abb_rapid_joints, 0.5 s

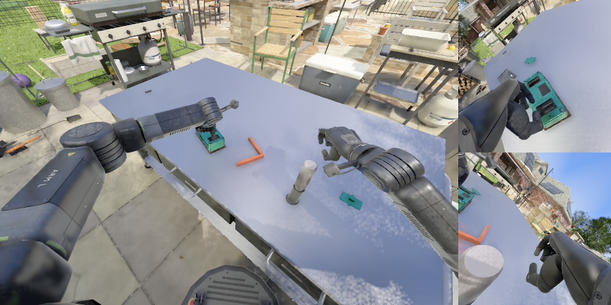R joints 25 52 -21 126 26 -60 32, 513 -255 187, 46 1 -89, 86 22 46, 7, tips 18 31 106, 18 64 108, 7 44 74, -10 40 66, -21 39 60. L joints 81 23 -88 72 43 -76 92, 649 146 90, 6 -9 -99, -82 -57 0, 8, tips 17 -30 106, 18 -64 108, 7 -43 74, -10 -41 65, -22 -39 59. Torso joints 267. Base. Head 6 45. Camera 104 7 594, 66 7 -75, 10 -99 -1
T_ROB_R: MoveAbsJ [25.1,52.2,-20.7,126.3,25.6,-60.4,32.1], vmax, fine, tool0;
T_ROB_R: g_MoveTo 7.5;
T_ROB_R: Set_thumb [17.6,31.1,106.4];
T_ROB_R: Set_index [18.3,63.5,108.1];
T_ROB_R: Set_middle [6.6,43.6,73.8];
T_ROB_R: Set_ring [-10.0,40.2,66.1];
T_ROB_R: Set_little [-21.5,39.5,59.6];
T_ROB_L: MoveAbsJ [81.2,22.8,-88.0,71.7,43.0,-76.3,92.5], vmax, fine, tool0;
T_ROB_L: g_MoveTo 8.2;
T_ROB_L: Set_thumb [17.5,-30.3,106.2];
T_ROB_L: Set_index [17.6,-63.6,108.3];
T_ROB_L: Set_middle [6.6,-43.3,74.3];
T_ROB_L: Set_ring [-10.0,-40.9,65.1];
T_ROB_L: Set_little [-21.6,-39.4,59.3];
Set_torso [266.8];
Set_base [0.0,0.0,0.0];
Set_head [5.7,44.8];

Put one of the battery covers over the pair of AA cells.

T_ROB_R: MoveAbsJ [25.0,52.1,-20.7,126.0,25.6,-60.0,32.0], vmax, fine, tool0;
T_ROB_R: g_MoveTo 12.1;
T_ROB_R: Set_thumb [17.6,26.1,106.4];
T_ROB_R: Set_index [17.2,67.6,107.1];
T_ROB_R: Set_middle [6.6,43.7,73.6];
T_ROB_R: Set_ring [-9.9,39.9,65.5];
T_ROB_R: Set_little [-21.3,39.5,59.7];
T_ROB_L: MoveAbsJ [81.7,23.5,-87.7,73.1,42.9,-76.8,92.3], vmax, fine, tool0;
T_ROB_L: g_MoveTo 7.9;
T_ROB_L: Set_thumb [17.4,-31.0,106.0];
T_ROB_L: Set_index [17.5,-63.5,108.2];
T_ROB_L: Set_middle [6.6,-43.4,74.5];
T_ROB_L: Set_ring [-10.1,-40.1,65.4];
T_ROB_L: Set_little [-21.3,-39.3,58.7];
Set_base [0.0,0.2,0.0];
